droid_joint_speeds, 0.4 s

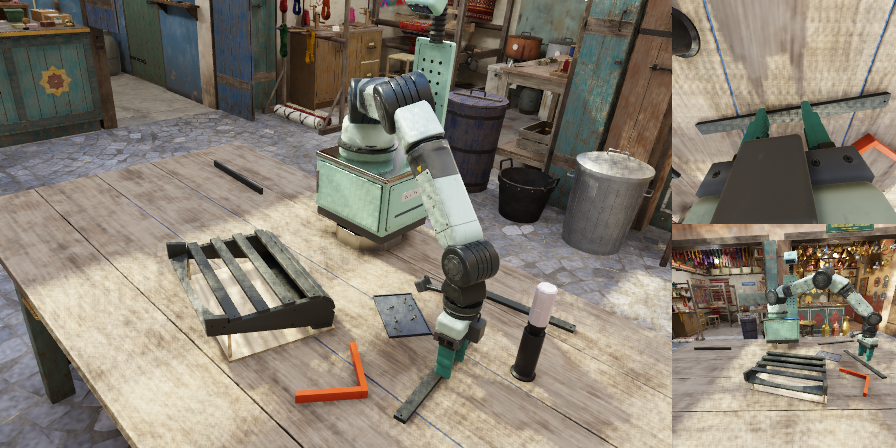R joints -49 70 20 70 -27 44 -23, 301 484 36, 0 0 -100, 99 15 0, 48. Camera 998 838 713, -63 -62 -47, -71 70 5

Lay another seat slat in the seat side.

[0.01, -0.03, 0.00, 0.04, 0.00, 0.00, 0.00, 0.49]
